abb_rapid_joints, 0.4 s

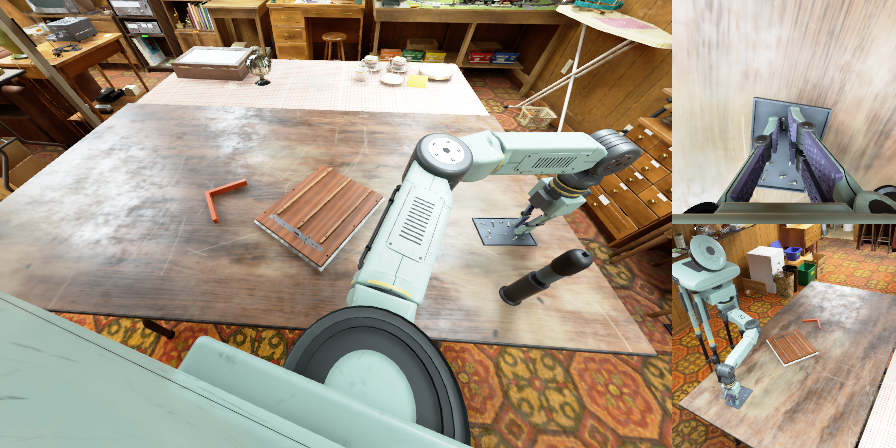R joints 1 97 95 67 82 88 -4, 755 -360 780, 0 0 -100, -89 -46 0, 11. Torso joints 578. Base. Head 19 53. Camera 226 24 1299, 56 19 -80, 32 -95 0
MoveAbsJ [1.0,96.6,95.3,66.7,81.9,87.7,-4.3], vmax, fine, tool0;
g_MoveTo 10.5;
Set_torso [578.4];
Set_base [0.0,0.0,0.0];
Set_head [18.7,53.4];

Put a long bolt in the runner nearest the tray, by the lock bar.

MoveAbsJ [1.1,96.5,95.4,66.6,82.0,87.6,-4.3], vmax, fine, tool0;
g_MoveTo 7.5;
